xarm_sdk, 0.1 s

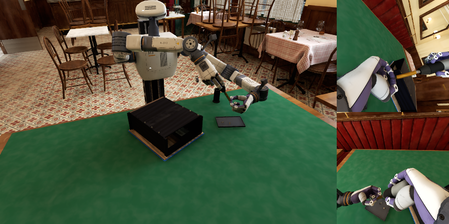R 612 179 1032, -2 61 -79, 98 -16 -15, 25, tips 15 24 124, 24 62 126, 6 65 125, -11 44 56, -22 41 51. L 605 246 909, -36 -93 9, -88 37 29, 0, tips 18 -39 106, 20 -51 107, 7 -45 65, -10 -43 57, -22 -42 52. Base. Camera 1362 -283 1441, -81 22 -55, 29 96 -4
right.set_servo_cartesian([612.3, 179.1, 1032.3, -169.3, -36.3, 74.2])
right.set_gripper_position(221)
right.move_thumb(15.3, 23.5, 123.9)
right.move_index(23.8, 61.8, 125.5)
right.move_middle(6.2, 65.3, 125.3)
right.move_ring(-10.6, 43.6, 55.8)
right.move_little(-21.9, 41.4, 50.8)
left.set_servo_cartesian([604.5, 246.3, 908.9, 72.5, -72.4, -4.6])
left.set_gripper_position(0)
left.move_thumb(17.6, -38.8, 105.7)
left.move_index(19.8, -51.3, 107.2)
left.move_middle(6.7, -44.6, 64.5)
left.move_ring(-10.0, -42.7, 57.2)
left.move_little(-21.9, -41.5, 52.1)
base.move(0.0, 0.0, 0.0)

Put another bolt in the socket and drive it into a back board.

right.set_servo_cartesian([611.8, 178.9, 1033.2, -169.2, -36.3, 74.2])
right.set_gripper_position(91)
right.move_thumb(16.8, 48.3, 116.9)
right.move_index(22.0, 53.2, 122.7)
right.move_middle(5.9, 51.8, 119.9)
right.move_ring(-10.8, 43.7, 55.5)
right.move_little(-21.4, 41.3, 51.2)
left.set_servo_cartesian([604.6, 246.9, 908.8, 90.9, -73.0, -24.0])
left.move_thumb(18.1, -41.7, 104.4)
left.move_index(20.2, -48.3, 105.3)
left.move_middle(6.7, -44.7, 64.5)
left.move_ring(-10.1, -42.9, 57.1)
left.move_little(-21.6, -41.5, 52.0)
base.move(0.0, 0.1, 0.0)
